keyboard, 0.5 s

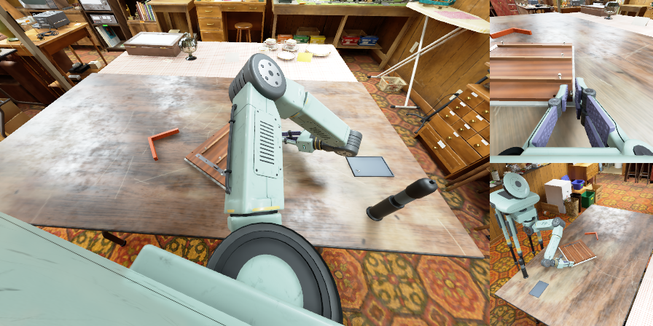R 152 488 494, -71 44 55, 61 0 79, 12. Base. Head 19 53. Camera 1285, 0 80 60, 100 0 0

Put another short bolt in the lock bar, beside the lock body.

> d2 f2 s1 i5 j8
